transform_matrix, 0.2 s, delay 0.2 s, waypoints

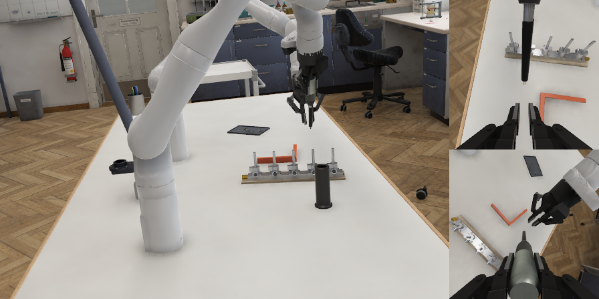R 513 56 277, 6 48 -88, 76 55 35, 32. L 527 199 139, -2 -52 -86, -100 4 0, 14. Camera 217 -1520 623, 1 95 -31, 99 -4 -10
right matrix: -0.645 0.762 0.058 0.513 0.689 0.547 0.475 0.056 0.330 0.346 -0.878 0.277; gripper: 0.032
left matrix: -0.034 -0.999 -0.023 0.527 -0.856 0.041 -0.515 0.199 0.516 0.002 -0.857 0.139; gripper: 0.014

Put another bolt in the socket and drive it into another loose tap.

right matrix: -0.633 0.774 0.036 0.512 0.748 0.598 0.288 0.026 0.202 0.209 -0.957 0.297; gripper: 0.022
left matrix: 0.281 -0.949 0.145 0.513 -0.836 -0.317 -0.448 0.229 0.471 0.005 -0.882 0.139; gripper: 0.009
